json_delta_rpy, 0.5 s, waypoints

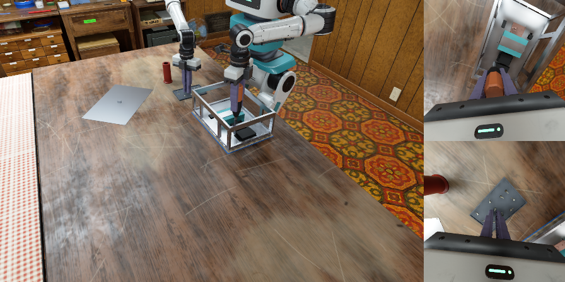R 480 -16 783, 6 2 -100, -40 92 0, 9. L 533 391 923, -1 0 -100, -94 -35 0, 34. Base. Camera 1174 1041 1522, -48 -59 -65, -78 63 0

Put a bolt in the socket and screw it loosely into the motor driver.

{"right": {"position": {"x": 0.0, "y": 0.2, "z": -6.9}, "rotation": {"roll": 0.1, "pitch": 0.0, "yaw": 0.0}}, "left": {"position": {"x": -0.8, "y": -0.5, "z": 0.6}, "rotation": {"roll": 0.1, "pitch": -0.2, "yaw": 0.0}, "grip": 0.19}, "base": {"forward": -0.1, "left": 0.0, "turn_left": 0.0}}
